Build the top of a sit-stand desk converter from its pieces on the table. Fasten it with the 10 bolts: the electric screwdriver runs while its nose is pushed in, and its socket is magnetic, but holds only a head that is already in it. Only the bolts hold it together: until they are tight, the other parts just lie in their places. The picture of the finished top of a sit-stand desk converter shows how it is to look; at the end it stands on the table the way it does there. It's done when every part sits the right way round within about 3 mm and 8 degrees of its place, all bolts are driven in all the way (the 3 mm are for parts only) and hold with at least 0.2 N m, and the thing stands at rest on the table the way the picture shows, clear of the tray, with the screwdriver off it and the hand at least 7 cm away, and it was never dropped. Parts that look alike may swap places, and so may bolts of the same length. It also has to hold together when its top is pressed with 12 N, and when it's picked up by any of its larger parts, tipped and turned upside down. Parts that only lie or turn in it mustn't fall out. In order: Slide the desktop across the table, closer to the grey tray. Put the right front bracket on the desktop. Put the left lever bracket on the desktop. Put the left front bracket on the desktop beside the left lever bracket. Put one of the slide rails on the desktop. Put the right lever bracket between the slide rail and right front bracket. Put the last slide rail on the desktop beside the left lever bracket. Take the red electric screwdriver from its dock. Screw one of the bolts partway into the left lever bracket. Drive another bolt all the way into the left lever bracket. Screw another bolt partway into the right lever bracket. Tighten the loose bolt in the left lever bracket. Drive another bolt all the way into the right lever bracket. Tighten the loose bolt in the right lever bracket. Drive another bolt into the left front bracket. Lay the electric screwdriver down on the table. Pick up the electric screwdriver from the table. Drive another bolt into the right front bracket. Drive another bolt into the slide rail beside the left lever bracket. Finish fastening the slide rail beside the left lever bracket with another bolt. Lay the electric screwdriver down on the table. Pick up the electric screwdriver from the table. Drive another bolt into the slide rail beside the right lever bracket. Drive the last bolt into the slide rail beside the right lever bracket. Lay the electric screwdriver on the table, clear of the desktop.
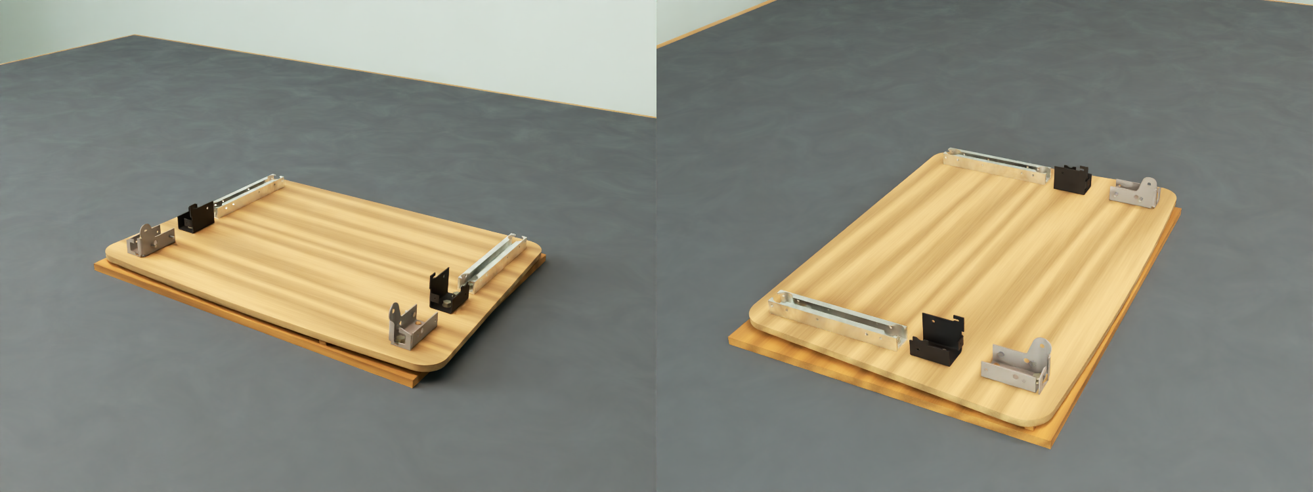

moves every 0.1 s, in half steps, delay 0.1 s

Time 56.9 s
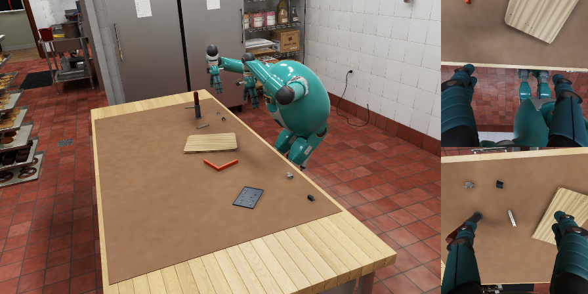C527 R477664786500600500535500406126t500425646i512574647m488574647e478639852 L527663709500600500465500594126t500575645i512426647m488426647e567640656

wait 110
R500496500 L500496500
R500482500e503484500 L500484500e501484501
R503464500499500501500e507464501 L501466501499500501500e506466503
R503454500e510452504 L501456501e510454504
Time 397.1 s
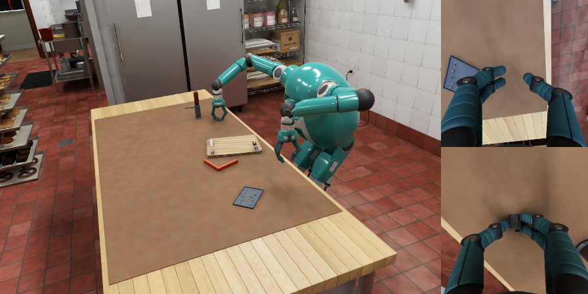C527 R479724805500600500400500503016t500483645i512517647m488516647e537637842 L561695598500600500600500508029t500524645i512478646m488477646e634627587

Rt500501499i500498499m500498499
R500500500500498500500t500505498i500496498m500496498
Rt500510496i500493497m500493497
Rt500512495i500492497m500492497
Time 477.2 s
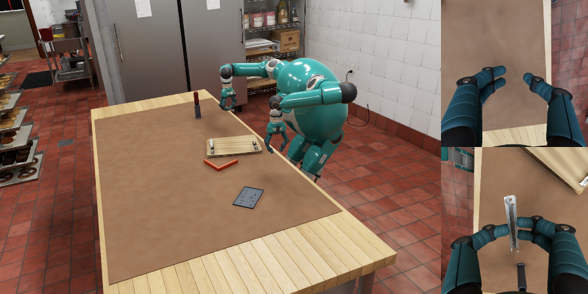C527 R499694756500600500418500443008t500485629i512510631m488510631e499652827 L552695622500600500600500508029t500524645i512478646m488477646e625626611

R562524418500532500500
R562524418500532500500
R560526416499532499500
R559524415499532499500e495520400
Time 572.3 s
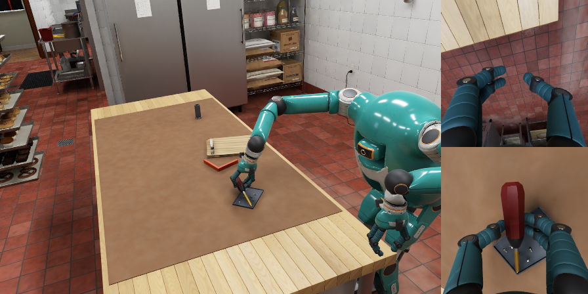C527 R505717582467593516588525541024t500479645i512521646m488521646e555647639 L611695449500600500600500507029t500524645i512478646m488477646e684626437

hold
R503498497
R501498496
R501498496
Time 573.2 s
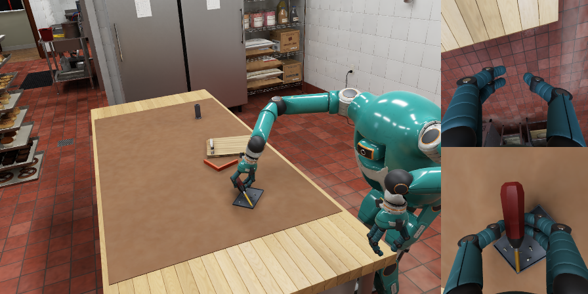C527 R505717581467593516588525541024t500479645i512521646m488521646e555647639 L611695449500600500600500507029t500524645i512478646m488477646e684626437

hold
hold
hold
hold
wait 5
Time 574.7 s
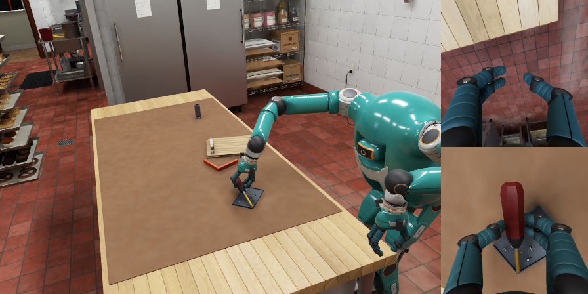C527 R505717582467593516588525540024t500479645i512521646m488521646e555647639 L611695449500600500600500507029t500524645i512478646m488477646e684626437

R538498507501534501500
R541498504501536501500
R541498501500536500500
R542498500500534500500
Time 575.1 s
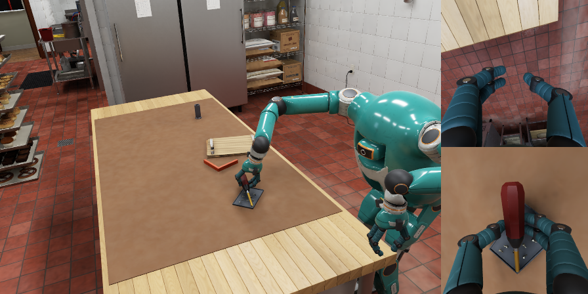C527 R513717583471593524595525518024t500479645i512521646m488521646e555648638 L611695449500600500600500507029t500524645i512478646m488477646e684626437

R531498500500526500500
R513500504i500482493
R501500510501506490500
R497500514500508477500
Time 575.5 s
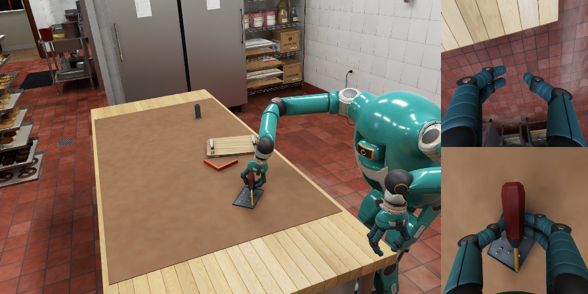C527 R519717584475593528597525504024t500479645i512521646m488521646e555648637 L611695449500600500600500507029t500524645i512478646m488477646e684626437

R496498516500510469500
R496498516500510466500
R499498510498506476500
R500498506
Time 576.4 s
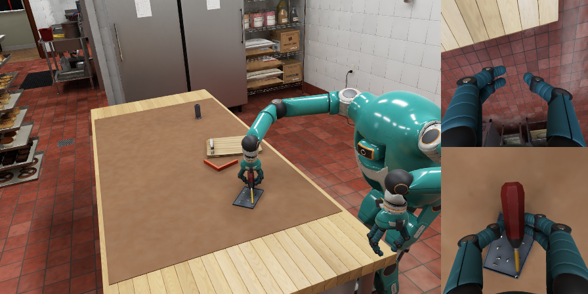C527 R518717588500596528600501497024t500479645i512521646m488521646e555649635 L611695449500600500600500507029t500524645i512478646m488477646e684626437

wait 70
R500496500
R501486499500502500500
R507478496500506500500
R524482493501518499500
R541492490501532499500
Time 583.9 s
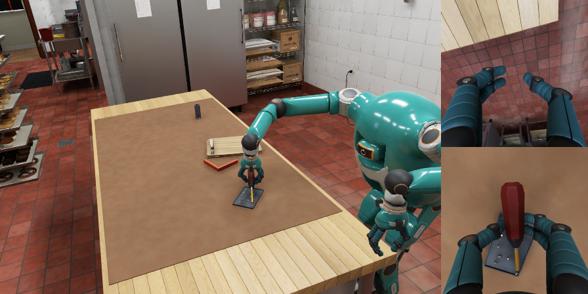C527 R520714587501596528600501493024t500479645i512520646m488521646e555648635 L611695449500600500600500507029t500524645i512478646m488477646e684626437

R548496486499540499500e500498503
R549496484499542499500
R544496484501538499500
R537500486501530499500
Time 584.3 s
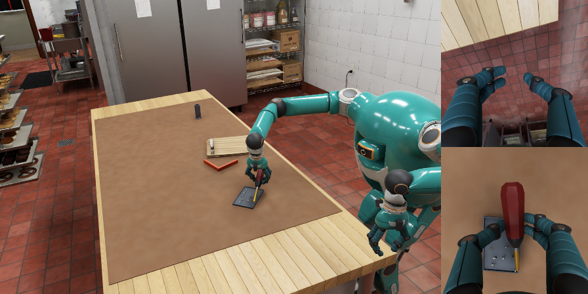C527 R530713584510596527593500464024t500479645i512521646m488521646e555649636 L611695449500600500600500507029t500524645i512478646m488477646e684626437

R528500489500522500500
R518500493500514500500
R508500494
hold
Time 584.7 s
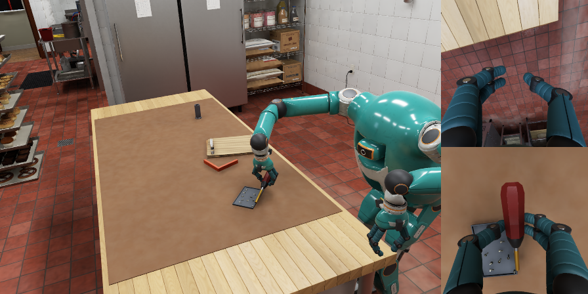C527 R535714582514596525587500451024t500479645i512521646m488521646e555650636 L611695449500600500600500507029t500524645i512478646m488477646e684626437

R500498500499500499500
hold
hold
hold
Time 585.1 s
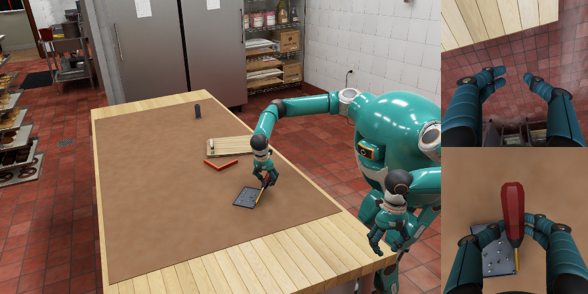C527 R536714582515596525587499451024t500479645i512521646m488521646e555650636 L611695449500600500600500507029t500524645i512478646m488477646e684626437

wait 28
Rm500483494
hold
hold
hold
hold
hold
hold
hold
hold
hold
hold
hold
hold
R499498496
R496500493
R496500490
R494500486
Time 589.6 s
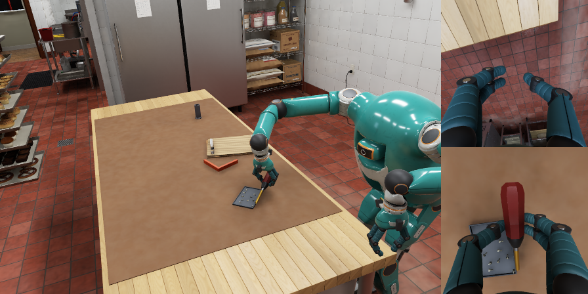C527 R535714581515596525587499451024t500479645i512521646m488521646e555650635 L611695449500600500600500507029t500524645i512478646m488477646e684626437

R493500484
R491502486
R490504490
R489504494
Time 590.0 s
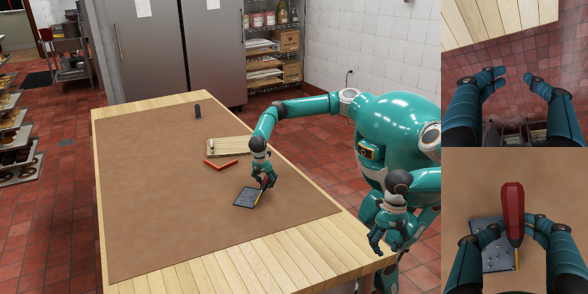C527 R533714578515596525587499451024t500479645i512521646m488521646e555651631 L611695449500600500600500507029t500524645i512478646m488477646e684626437

R489504500
R490506504
R494506506
R496504504
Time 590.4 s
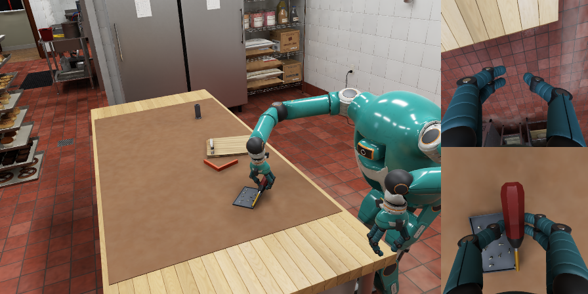C527 R531716578515596525587499451024t500479645i512521646m488521646e555651630 L611695449500600500600500507029t500524645i512478646m488477646e684626437

hold
hold
R501496499
R504492499
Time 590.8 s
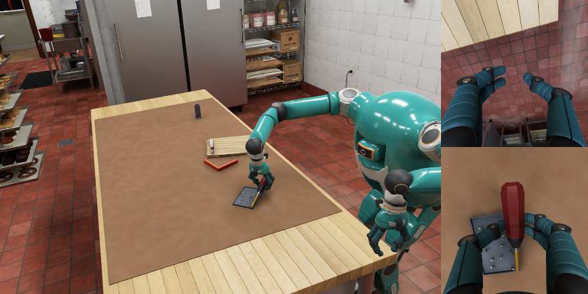C527 R531716578515596525587499451024t500479645i512521646m488521646e555651630 L611695449500600500600500507029t500524645i512478646m488477646e684626437

R503486503500498500500
R497480508500494500500
R483484517500482500500
R468494524499466501500
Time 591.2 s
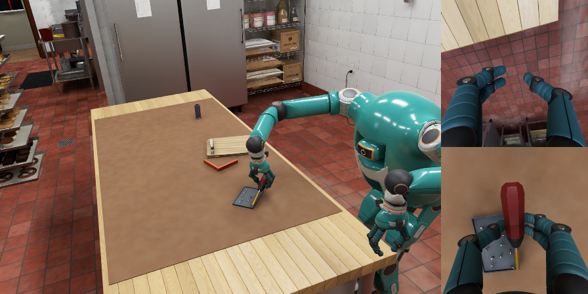C527 R530713580514596525589499454024t500479645i512521646m488521646e555650632 L611695449500600500600500507029t500524645i512478646m488477646e684626437

R461500528499456501500
R458500528499454501500
R459498524499458501500
R463498517500462500500e500488506
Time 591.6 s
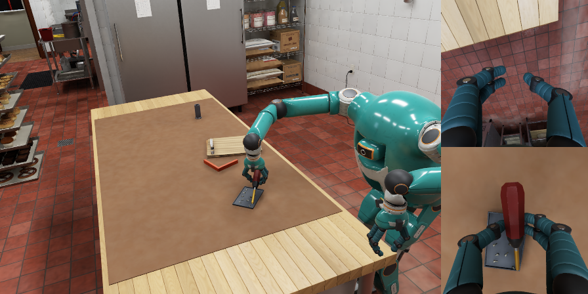C527 R521713586504596527599500484024t500479645i512521646m488521646e555648635 L611695449500600500600500507029t500524645i512478646m488477646e684626437

R473500513500472500500
R483500511499482501500
R492500509
hold
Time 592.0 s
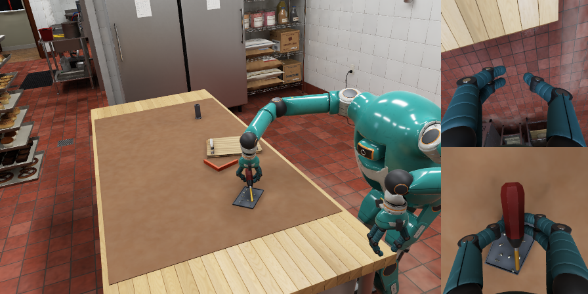C527 R516714589499596527600500503024t500479645i512521646m488521646e555647636 L611695449500600500600500507029t500524645i512478646m488477646e684626437

hold
hold
R500498500500498500500
hold
hold
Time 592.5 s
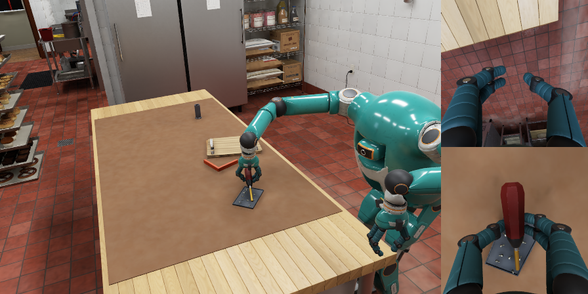C527 R516714589499596527600500504024t500479645i512521646m488521646e555647636 L611695449500600500600500507029t500524645i512478646m488477646e684626437

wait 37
Rm500482494
hold
hold
hold
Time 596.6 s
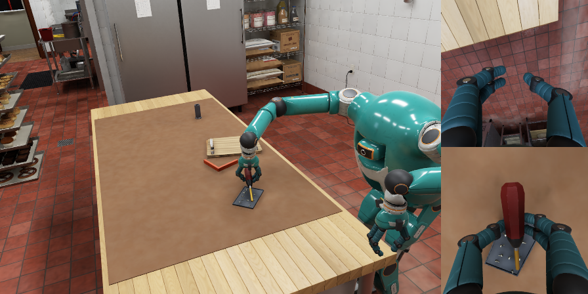C527 R516714589499596527600500504024t500479645i512521646m488521646e555647636 L611695449500600500600500507029t500524645i512478646m488477646e684626437

hold
hold
hold
hold
Rm500482493
hold
hold
hold
hold
hold
Ri500483494
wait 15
R500498500500506500500
R499498499500516500500
R497498497500520500500
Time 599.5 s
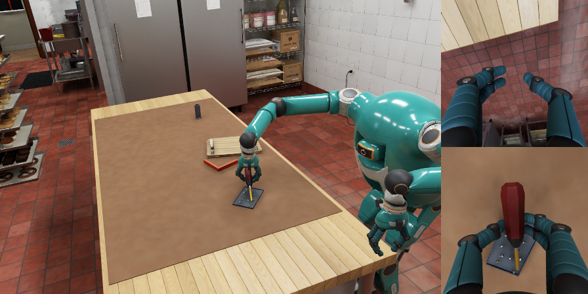C527 R516714589500596527600500499024t500479645i512521646m488521646e555648636 L611695449500600500600500507029t500524645i512478646m488477646e684626437

R497498497500520500500
R499500499500516500500
hold
R500498500
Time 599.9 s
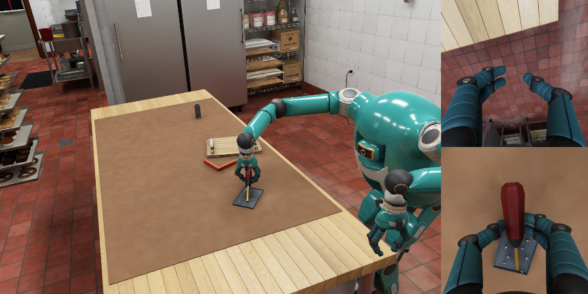C527 R515714589503596527599500487024t500479645i512521646m488521646e555648634 L611695449500600500600500507029t500524645i512478646m488477646e684626437

hold
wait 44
R500498497
R500500494
R500500492
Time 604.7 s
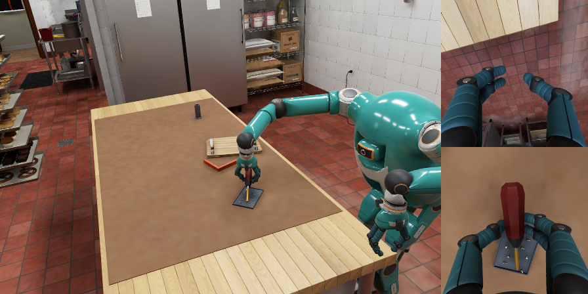C527 R515714588503596527599500488024t500479645i512521646m488521646e555648634 L611695449500600500600500507029t500524645i512478646m488477646e684626437

R499502487
R497502486
R499502484
R500504483
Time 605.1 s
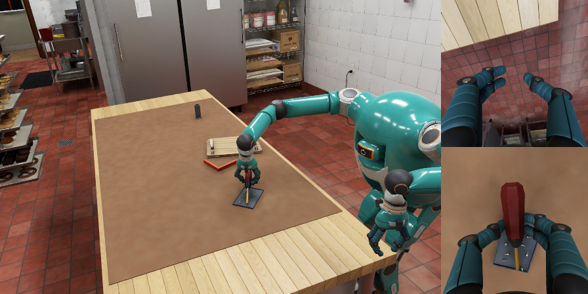C527 R515715585503596527599500488024t500479645i512521646m488521646e555649631 L611695449500600500600500507029t500524645i512478646m488477646e684626437

R501508487
R504508493
R510504496
R511500497
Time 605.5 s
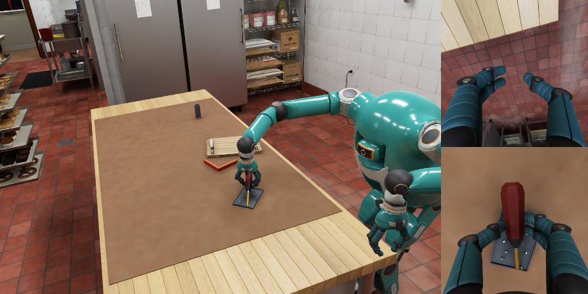C527 R516717583503596527599500488024t500479645i512521646m488521646e555650629 L611695449500600500600500507029t500524645i512478646m488477646e684626437

R508498497
R506498500
R503498500
R500498500
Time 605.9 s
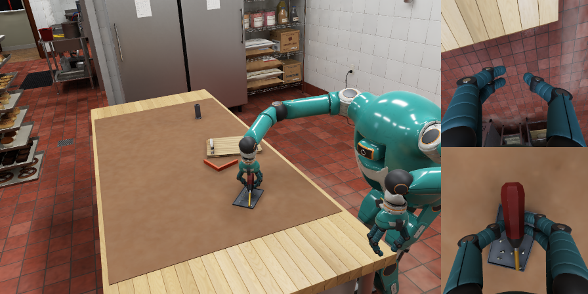C527 R517717583503596527599500488024t500479645i512521646m488521646e555650630 L611695449500600500600500507029t500524645i512478646m488477646e684626437

R497494500
R497488500
R501482501500502500500
R513482504500506500500
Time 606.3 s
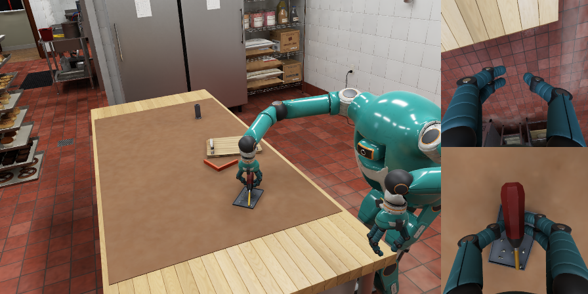C527 R517715583503596527599500487024t500479645i512521646m488521646e555649630 L611695449500600500600500507029t500524645i512478646m488477646e684626437

R525488506500518500500
R538496507500528500500m500481493e502496521
R545500505500532500500
R542502505500530500500
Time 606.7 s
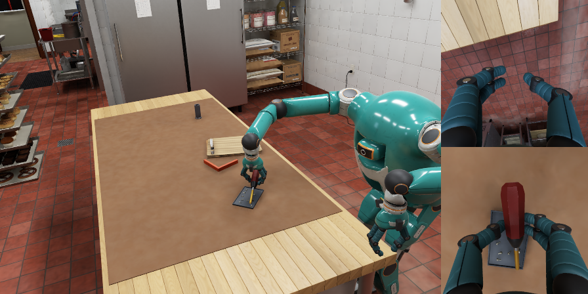C527 R525713584508596526595501469024t500479645i512521646m488521646e555648635 L611695449500600500600500507029t500524645i512478646m488477646e684626437

R534508505499524499500
R523510506499516499500
R511512503
R504512501
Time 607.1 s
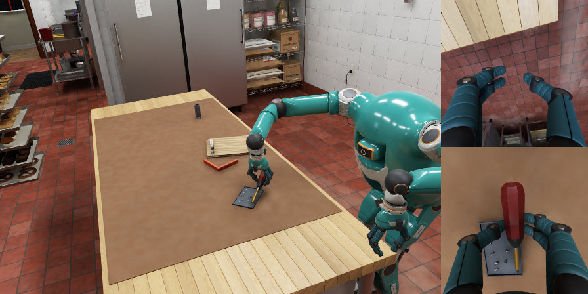C527 R530716585511596524591500458024t500479645i512521646m488521646e555650638 L611695449500600500600500507029t500524645i512478646m488477646e684626437

hold
hold
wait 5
Rt500521492
hold
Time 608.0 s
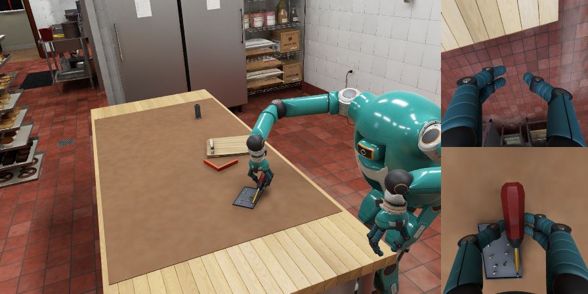C527 R530717585511596524591500458024t500479645i512521646m488521646e556651638 L611695449500600500600500507029t500524645i512478646m488477646e684626437

hold
hold
hold
Rt500522491
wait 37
R500492500
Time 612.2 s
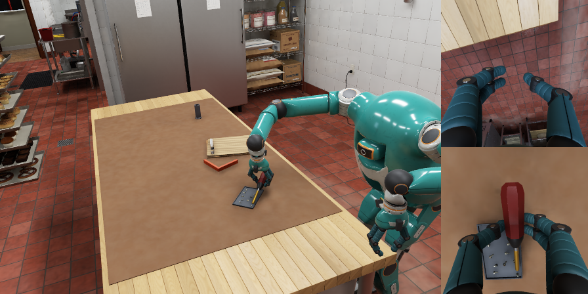C527 R530717585511596524591500458024t500479645i512520646m488520646e556651638 L611695449500600500600500507029t500524645i512478646m488477646e684626437

R497480500500498500500m500482493
R484476504500484500500
R465486510500464500500i500484495
R453494513503452500500
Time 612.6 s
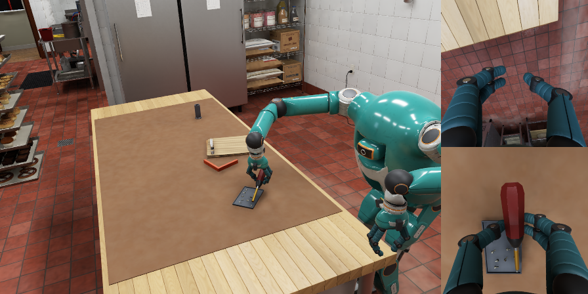C527 R526713587508596526596500471024t500479645i512521646m488520646e555649638 L611695449500600500600500507029t500524645i512478646m488477646e684626437

R453496510503450500500
R460498506501458501500
R472500503501470501500e499490496
R484500501500482500500
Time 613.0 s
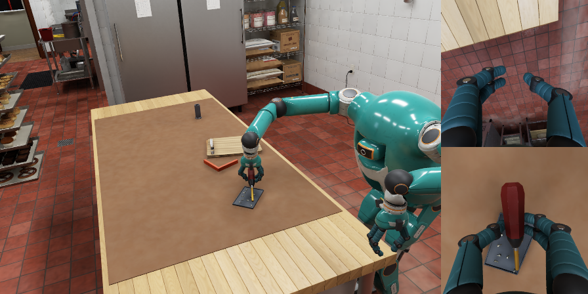C527 R518713588500596528600500501024t500479645i512521646m488520646e555647636 L611695449500600500600500507029t500524645i512478646m488477646e684626437

hold
hold
R500498500
hold
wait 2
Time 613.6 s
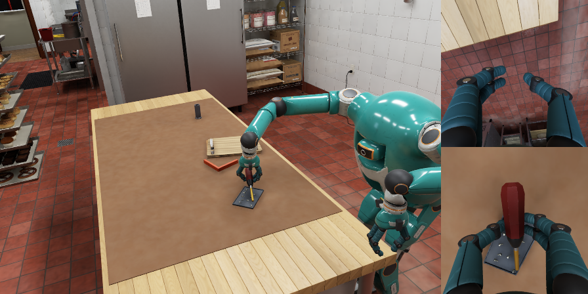C527 R517713588499596528600500504024t500479645i512521646m488520646e555647636 L611695449500600500600500507029t500524645i512478646m488477646e684626437

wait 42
R500500494
R501500490
R503500486
R501500484
R503504483
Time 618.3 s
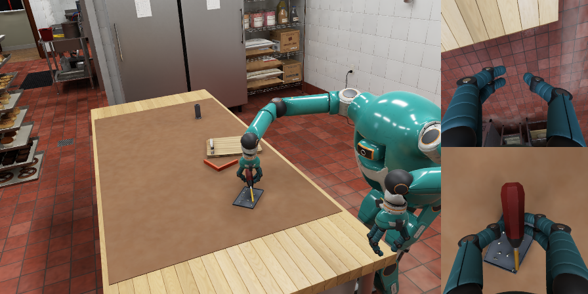C527 R517714586499596528600500504024t500479645i512521646m488520646e555648633 L611695449500600500600500507029t500524645i512478646m488477646e684626437

R503506483
R496508487
R490508493
R489506497
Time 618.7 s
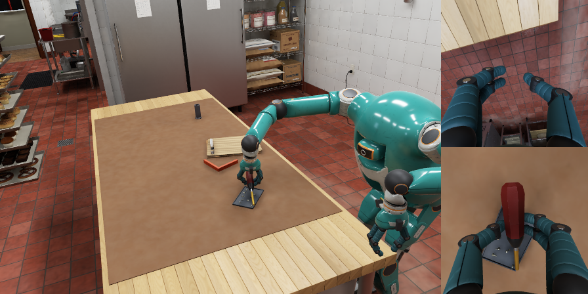C527 R516715583499596528600500504024t500479645i512521646m488520646e555649630 L611695449500600500600500507029t500524645i512478646m488477646e684626437

R489504500i500483494
R492502500
R493500501
hold
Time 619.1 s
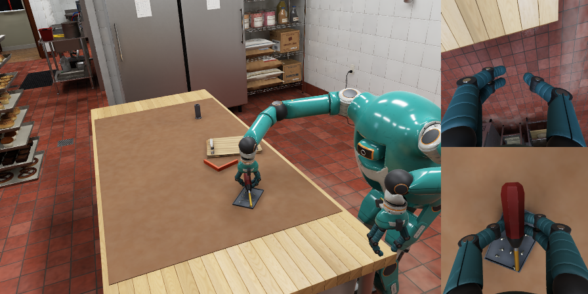C527 R514716583499596528600500504024t500479645i512521646m488520646e554650629 L611695449500600500600500507029t500524645i512478646m488477646e684626437

hold
R501494499
R503490500
R500484503500498500500
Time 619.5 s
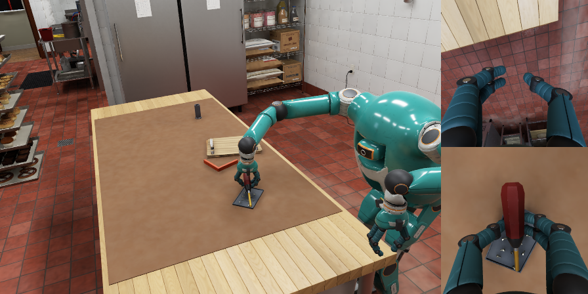C527 R514716583499596528600500504024t500479645i512521646m488520646e554649629 L611695449500600500600500507029t500524645i512478646m488477646e684626437

R493480504500496500500
R480486506500486500500
R465494507500474500500
R456498507500468500500
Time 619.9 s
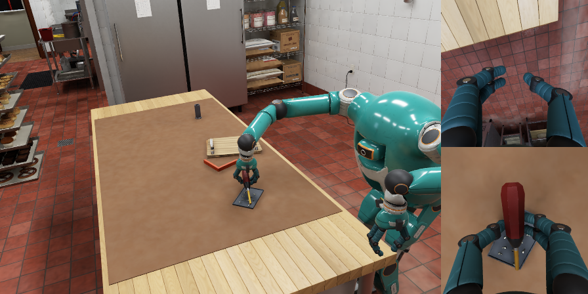C527 R511713584497596528599500512024t500479645i512521646m488520646e554648629 L611695449500600500600500507029t500524645i512478646m488477646e684626437

R456498507499468501500
R465504507499474501500
R475510506500482500500
R487514504500490500500
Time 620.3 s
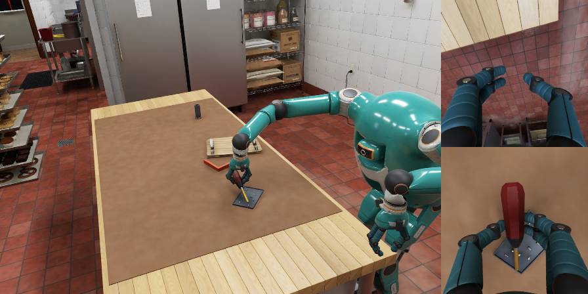C527 R502714586491596526595500533024t500479645i512521646m488520646e554648628 L611695449500600500600500507029t500524645i512478646m488477646e684626437

R494514503
hold
hold
hold
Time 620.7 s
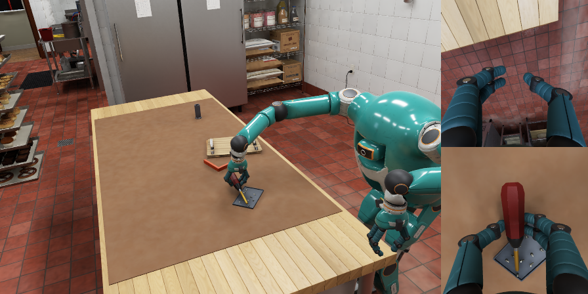C527 R501716586490596526594500535024t500479645i512521646m488520646e554649628 L611695449500600500600500507029t500524645i512478646m488477646e684626437

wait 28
Rt500522490
hold
hold
hold
hold
Rt500522491
hold
hold
hold
hold
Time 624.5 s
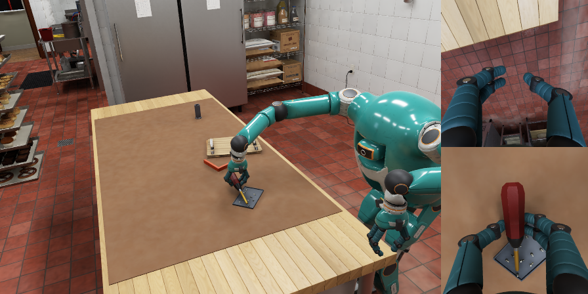C527 R501716586490596526594500535024t500479645i512521646m488520646e554649628 L611695449500600500600500507029t500524645i512478646m488477646e684626437

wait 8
R501500496
R504500493
R506498486503500500500
R506498483503498500500
R497498483500492500500
